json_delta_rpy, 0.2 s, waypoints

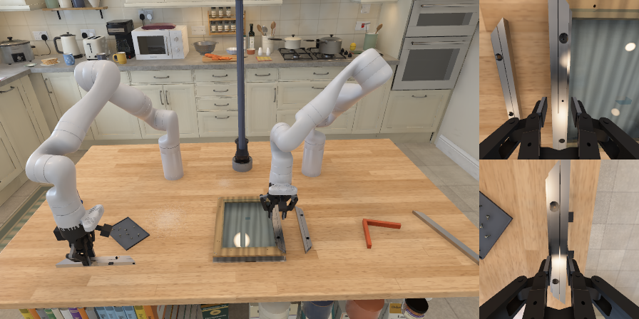R 633 -476 104, -1 0 -100, 100 2 -1, 23. L 432 117 73, 1 -2 -100, -1 -100 2, 38. Camera 1246 -22 798, -86 1 -52, 2 100 -2

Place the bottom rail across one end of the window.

{"right": {"position": {"x": -3.5, "y": 47.8, "z": 11.0}, "rotation": {"roll": -0.1, "pitch": 0.1, "yaw": 0.0}, "grip": 0.00}, "left": {"position": {"x": 0.1, "y": 3.1, "z": 19.0}, "rotation": {"roll": 0.2, "pitch": 0.1, "yaw": 0.1}}}
